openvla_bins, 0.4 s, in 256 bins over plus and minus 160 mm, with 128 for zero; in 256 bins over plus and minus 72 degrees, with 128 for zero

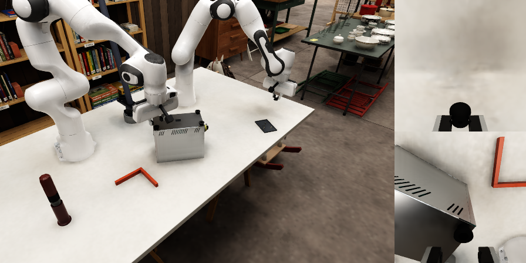R -172 -47 1124, -7 76 65, -77 37 -52, 38. L 483 -213 1616, -9 86 51, -72 -41 57, 18. Camera 847, 0 -81 -58

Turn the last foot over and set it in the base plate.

142 108 118 160 147 162 120 79 128 75 115 120 139 48
